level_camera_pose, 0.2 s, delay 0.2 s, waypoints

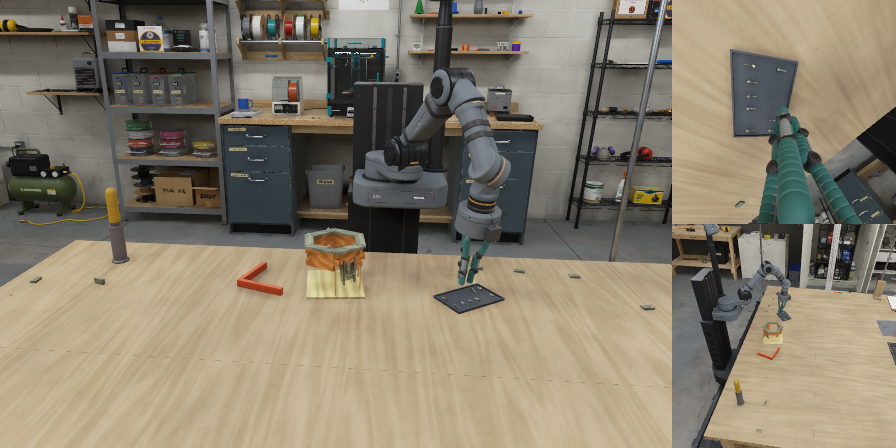R 330 552 1163, -6 99 16, -98 -9 15, 13. Base. Camera 595, 0 33 94, 100 0 0
R582638541494599516402491515013 B500500500

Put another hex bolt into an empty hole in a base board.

R583639541494598516401491513013
